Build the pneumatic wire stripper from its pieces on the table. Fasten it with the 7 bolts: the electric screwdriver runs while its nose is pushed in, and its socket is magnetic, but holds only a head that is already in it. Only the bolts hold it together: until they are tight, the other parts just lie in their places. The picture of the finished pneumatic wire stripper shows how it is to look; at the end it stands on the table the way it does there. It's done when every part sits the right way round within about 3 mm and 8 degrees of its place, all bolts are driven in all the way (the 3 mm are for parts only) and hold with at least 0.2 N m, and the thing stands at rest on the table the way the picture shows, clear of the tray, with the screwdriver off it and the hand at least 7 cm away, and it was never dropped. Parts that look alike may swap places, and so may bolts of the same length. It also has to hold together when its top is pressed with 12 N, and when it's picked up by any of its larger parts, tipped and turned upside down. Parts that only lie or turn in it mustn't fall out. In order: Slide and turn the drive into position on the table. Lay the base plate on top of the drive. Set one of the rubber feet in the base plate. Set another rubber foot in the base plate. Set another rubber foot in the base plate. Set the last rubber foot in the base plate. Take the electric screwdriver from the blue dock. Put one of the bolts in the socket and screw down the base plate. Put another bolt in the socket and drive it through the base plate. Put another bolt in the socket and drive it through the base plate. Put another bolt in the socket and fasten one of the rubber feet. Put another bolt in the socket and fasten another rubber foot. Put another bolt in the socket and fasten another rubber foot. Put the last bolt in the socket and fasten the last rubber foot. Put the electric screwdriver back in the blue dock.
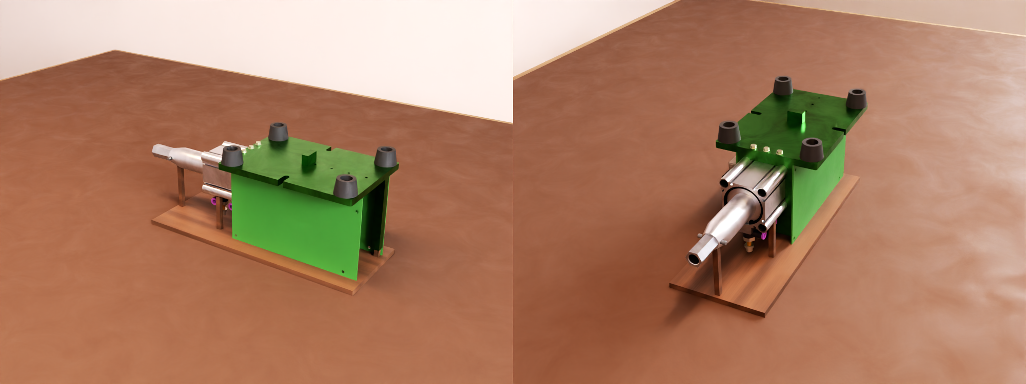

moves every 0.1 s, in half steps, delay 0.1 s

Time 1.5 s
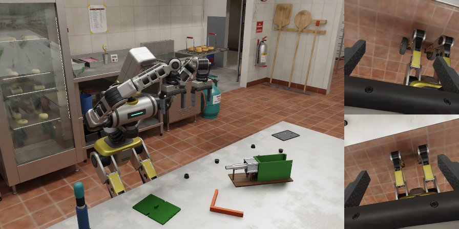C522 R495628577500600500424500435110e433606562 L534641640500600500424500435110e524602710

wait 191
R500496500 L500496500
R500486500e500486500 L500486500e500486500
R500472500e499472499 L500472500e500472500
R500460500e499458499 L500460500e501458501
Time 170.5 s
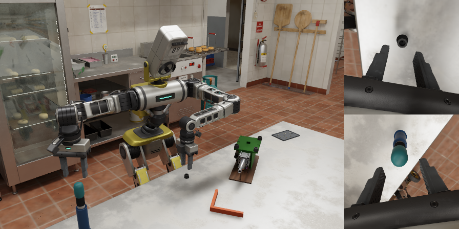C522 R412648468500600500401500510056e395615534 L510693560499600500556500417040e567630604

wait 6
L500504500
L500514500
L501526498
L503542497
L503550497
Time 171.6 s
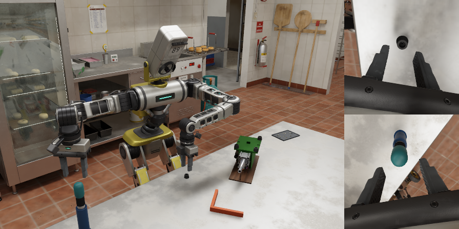C522 R412648468500600500401500510056e395615534 L510696560499600500556500417040e567632604

L501546498
L500536500
L500524500
L502514501
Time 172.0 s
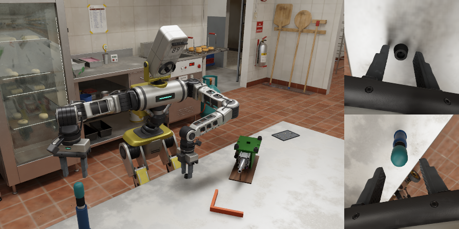C522 R412648468500600500401500510056e395615534 L511706559499600500556500417040e566637604

hold
hold
L500500500500500500460
hold
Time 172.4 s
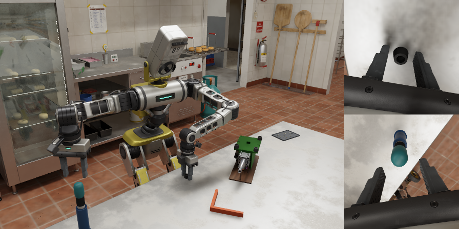C522 R412648468500600500401500510056e395615534 L511708560499600500556500417040e566638604

hold
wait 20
L500498500
L500492500
L502482501
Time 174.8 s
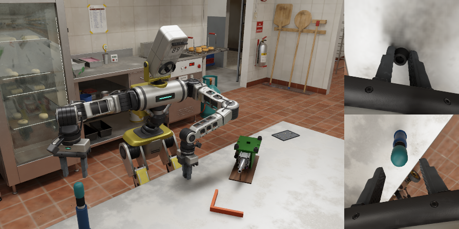C522 R412648468500600500401500510056e395615534 L511708560499600500556500417023e566638604

L509468508500498500500
L520454517500496500500
L537446530500494500500
L555446540501492498500
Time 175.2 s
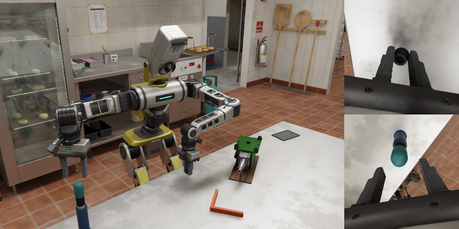C522 R412648468500600500401500510056e395615534 L513701561499600499557500418023e569634606

L568452549503490500500
L576458556502490501500e563466571
L578462560500490500500
L579464561501490498500
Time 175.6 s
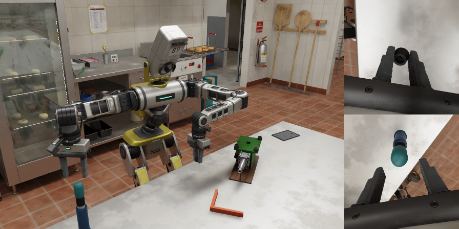C522 R412648468500600500401500510056e395616534 L527690571499600499563500422023e582627618

L580466560503492500500
L580468560502492501500
L580470560500490500500
L580468560501490498500
